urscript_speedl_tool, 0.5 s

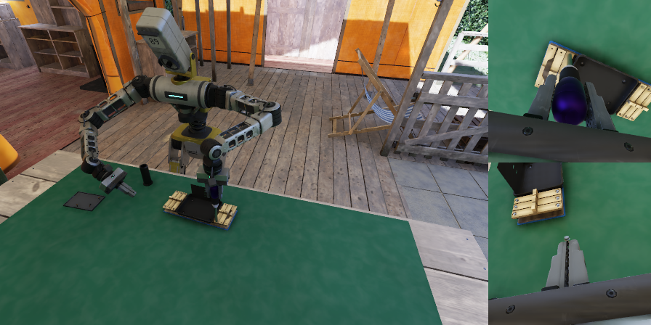R -474 768 816, 79 58 -21, -27 1 -96, 2. L -100 674 716, 0 100 0, -99 0 15, 35. Base. Camera 852, 1 59 81, 100 -2 0

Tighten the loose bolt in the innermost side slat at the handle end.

speedl(in_tool([0.000, 0.000, 0.000, 0.00, 0.00, 0.00]), a=5) # right
rq_move(255) # right
speedl(in_tool([0.001, -0.002, -0.015, 0.01, 0.00, -0.07]), a=5) # left
rq_move(255) # left
set_base([0.000, 0.000, 0.000])
